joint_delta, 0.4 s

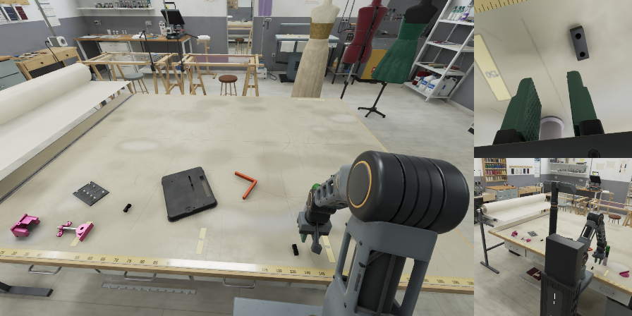R joints 9 22 129 -2 34 -7, 389 -54 843, -8 -1 -100, 0 100 -1, 29. Torso joints 465. Base. Camera 25 174 1502, 76 7 -64, 9 -100 0

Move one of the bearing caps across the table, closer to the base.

R444540521501453482499 B500500500
